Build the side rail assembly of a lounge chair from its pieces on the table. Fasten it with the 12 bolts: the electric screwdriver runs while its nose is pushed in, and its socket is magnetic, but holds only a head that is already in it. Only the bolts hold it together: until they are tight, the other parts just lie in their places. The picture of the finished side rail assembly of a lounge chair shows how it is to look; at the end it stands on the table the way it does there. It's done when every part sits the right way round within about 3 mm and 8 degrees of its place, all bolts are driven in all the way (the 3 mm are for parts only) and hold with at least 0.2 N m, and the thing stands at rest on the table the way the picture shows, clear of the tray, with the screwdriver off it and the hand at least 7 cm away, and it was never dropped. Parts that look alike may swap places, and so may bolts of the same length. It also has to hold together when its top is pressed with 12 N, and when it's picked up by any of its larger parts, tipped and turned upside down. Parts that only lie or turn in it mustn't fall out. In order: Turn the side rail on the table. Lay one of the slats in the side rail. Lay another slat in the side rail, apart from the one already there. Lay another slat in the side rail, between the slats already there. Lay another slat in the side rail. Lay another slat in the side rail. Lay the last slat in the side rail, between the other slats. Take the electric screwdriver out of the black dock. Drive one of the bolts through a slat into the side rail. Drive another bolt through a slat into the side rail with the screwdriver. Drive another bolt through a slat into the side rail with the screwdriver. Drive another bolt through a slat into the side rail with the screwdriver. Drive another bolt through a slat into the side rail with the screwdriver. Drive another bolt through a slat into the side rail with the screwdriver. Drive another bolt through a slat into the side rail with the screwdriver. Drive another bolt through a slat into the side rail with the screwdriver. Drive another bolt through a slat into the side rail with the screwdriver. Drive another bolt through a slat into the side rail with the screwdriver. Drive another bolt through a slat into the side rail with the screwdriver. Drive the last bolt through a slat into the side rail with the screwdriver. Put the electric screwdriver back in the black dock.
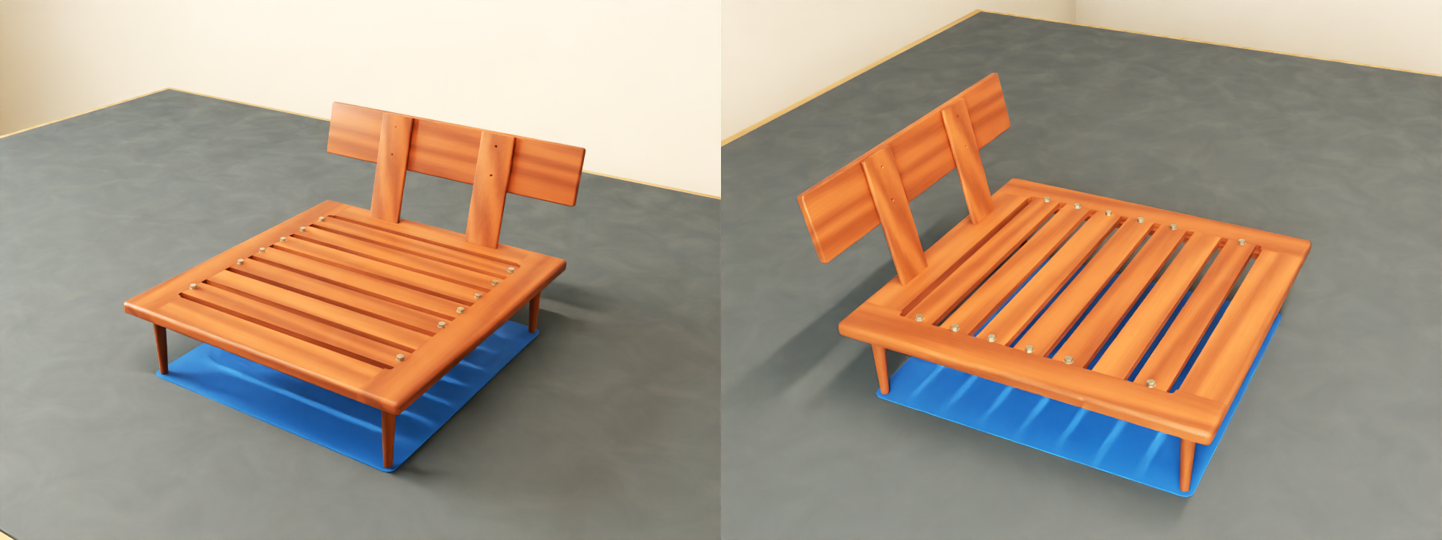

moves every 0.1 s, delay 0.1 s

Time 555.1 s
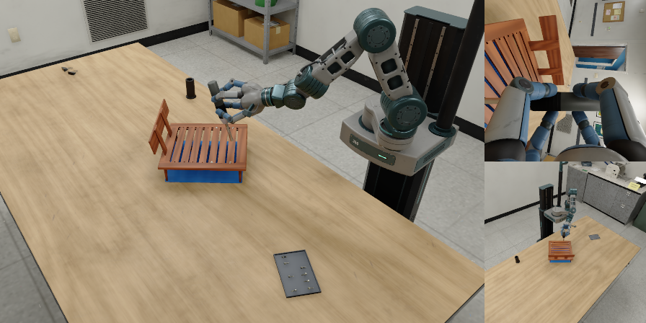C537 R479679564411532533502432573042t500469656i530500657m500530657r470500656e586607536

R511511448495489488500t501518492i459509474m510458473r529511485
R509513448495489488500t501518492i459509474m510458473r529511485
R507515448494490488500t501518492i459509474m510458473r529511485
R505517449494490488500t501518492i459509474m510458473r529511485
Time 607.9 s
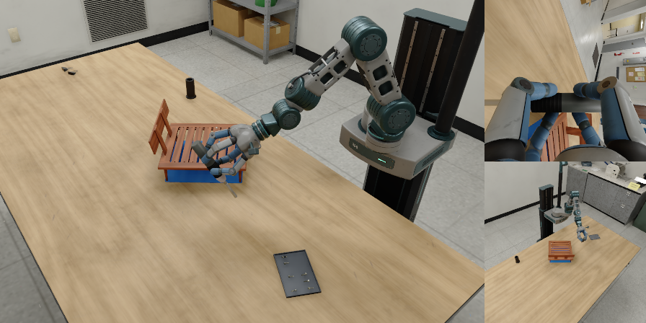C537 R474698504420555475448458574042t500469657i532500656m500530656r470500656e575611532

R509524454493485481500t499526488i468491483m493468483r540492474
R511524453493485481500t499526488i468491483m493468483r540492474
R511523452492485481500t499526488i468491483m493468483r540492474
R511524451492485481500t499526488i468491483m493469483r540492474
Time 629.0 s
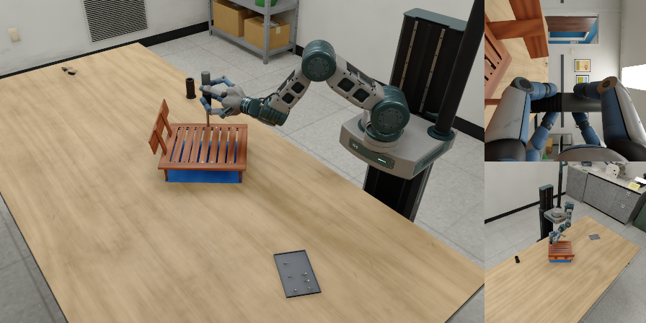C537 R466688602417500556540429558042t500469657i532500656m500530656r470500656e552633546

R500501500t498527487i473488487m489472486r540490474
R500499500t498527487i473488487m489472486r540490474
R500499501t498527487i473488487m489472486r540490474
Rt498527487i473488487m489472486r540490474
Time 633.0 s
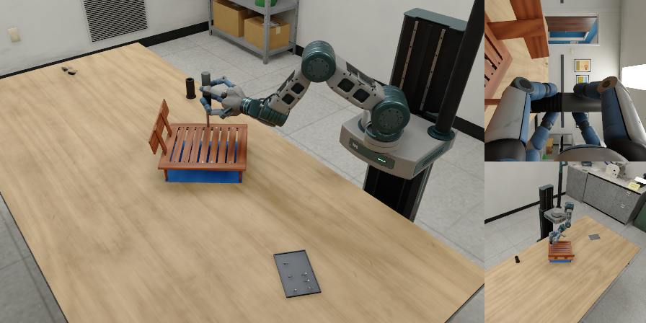C537 R466689602417499556540429558042t500469657i532500656m500530656r470500656e551634546

Rt498527487i474488487m488472486r540490474
Rt498527487i474488487m488472485r540490474
R500504501t498527487i474488487m488472485r540490474
Rt498527486i474488487m488472485r540490474
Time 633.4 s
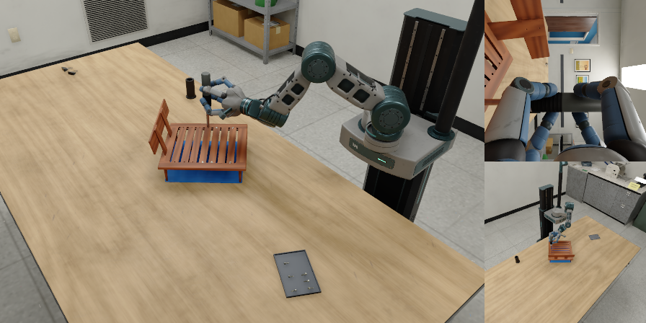C537 R466689602417499556540429558042t500469657i532500656m500530656r470500656e551634546

Rt498527486i474488487m488472485r540490474
R500504501t498527487i474488487m488472485r540490474
Rt498527487i474488487m488472485r540490474
Rt498527487i474488487m488472485r540490474
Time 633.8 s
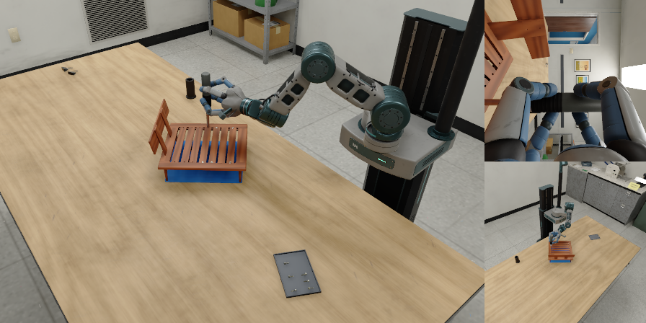C537 R466689602417499556540429558042t500469657i532500656m500530656r470500656e551635546

R501505500t498527487i474488487m488472485r540490474
Rt498527487i474488487m488472485r540490474
R500504501t498527487i474488487m488472485r540490474
Rt498527487i474488487m488472485r540490474
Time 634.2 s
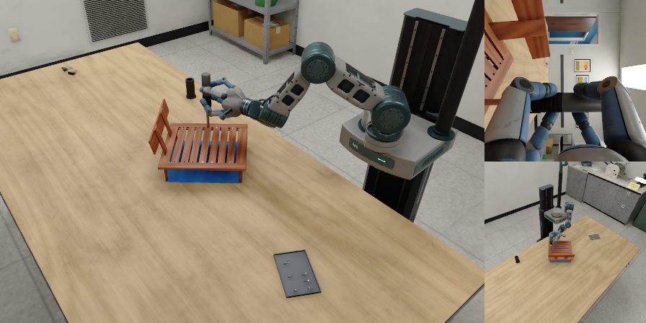C537 R466690602417499556540429558042t500469657i532500656m500530656r470500656e551635546

R500504501t498527487i474488487m488472485r540490474
Rt498527487i474488487m488472485r540490474
Rt498527487i474488487m488472485r540490474
R500505501t498527487i474488487m488472485r540490474
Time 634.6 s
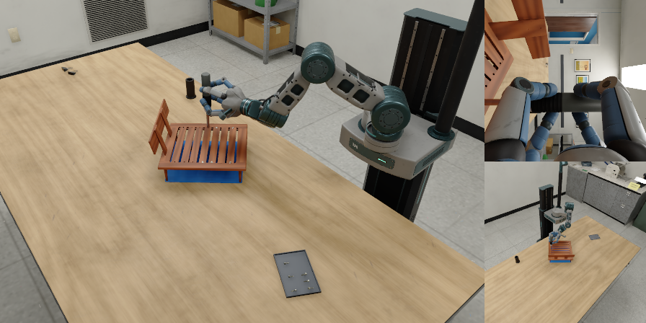C537 R466690602417499556540429558042t500469657i532500656m500530656r470500656e551635546

Rt498527487i474488487m488472485r540490474
Rt498527487i474488487m488472485r540490474
Rt498527487i474488487m488472485r540490474
Rt498527487i474488487m488472485r540490474
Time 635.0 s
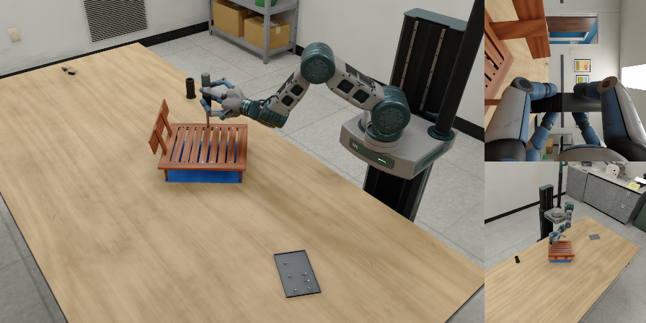C537 R466690602417499556540429558042t500469657i532500656m500530656r470500656e551635546

Rt498527487i474488487m488472485r540490474
R501504500t498527487i474488487m488472485r540490474
Rt498527487i474488487m488472485r540490474
R500505501t498527487i474488487m488472485r540490474
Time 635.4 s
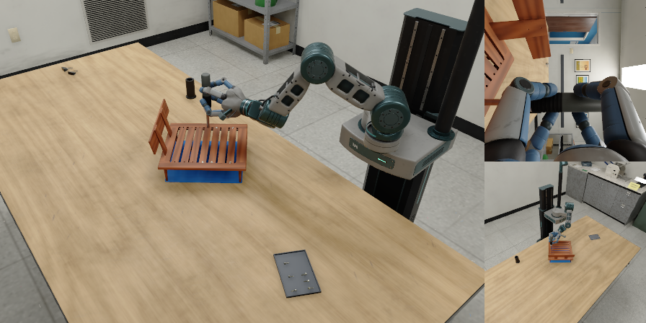C537 R466690602417499556540429558042t500469657i532500656m500530656r470500656e551635546

Rt498527487i474488487m488472485r540490474
R500504501t498527487i474488487m488472485r540490474
Rt498527487i474488487m488472485r540490474
Rt498527487i474488487m488472485r540490474
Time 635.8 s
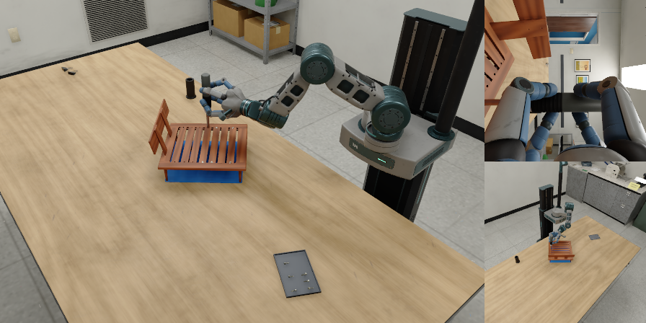C537 R466690602417499556540429558042t500469657i532500656m500530656r470500656e551635546

Rt498527487i474488487m488472485r540490474
R501505501t498527487i474488488m488472485r540490474
Rt498527487i474488488m488472485r540490474
Rt498527487i474488488m488472485r540490474
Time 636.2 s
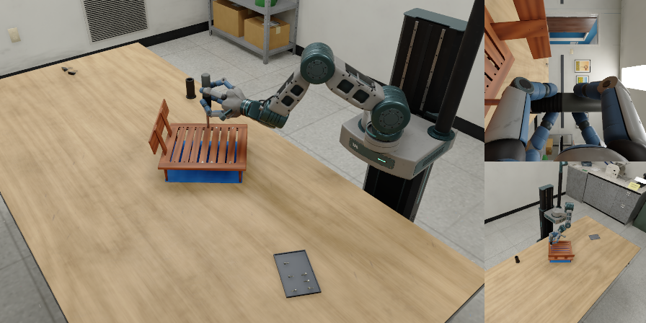C537 R466691602417499556540429558042t500469656i532500656m500530656r470500656e551636546

Rt498527487i474488487m488472485r540490474
Rt498527487i474488487m488472485r540490474
Rt498527487i474488487m488472485r540490474
Rt498527487i474488488m488472485r540490474
Rt498527487i474488488m488472485r540490474e509504500
Rt498527487i474488487m488472485r540490474
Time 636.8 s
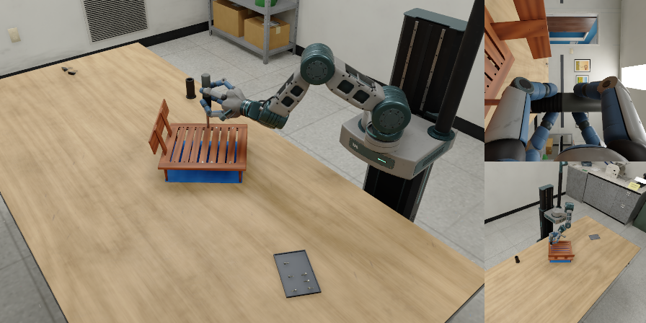C537 R466691602417499556540429558042t500469656i532500656m500530656r470500656e551636546

R501503501t498527487i474488487m488472485r540490474
Rt498527487i474488487m488472485r540490474
Rt498527487i474488488m488472486r540490474
Rt498527487i474488487m488472485r540490474
